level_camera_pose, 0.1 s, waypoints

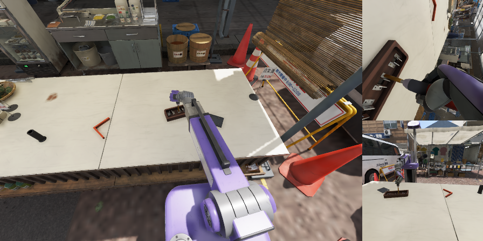R -21 733 731, 27 66 70, -96 17 21, 10, tips 15 37 121, 21 65 123, 4 58 121, -12 58 120, -27 60 108. Base. Head -5 54. Camera 1653, 0 81 59, 100 0 0
R495683433527566570404517521010t500500500i500500500m500500500r500500500l500500500 B500500500 E500500

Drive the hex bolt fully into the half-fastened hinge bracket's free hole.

R495684433526567570404517520000t501511496i499492498m500501500r500501500l500501500 B500499500
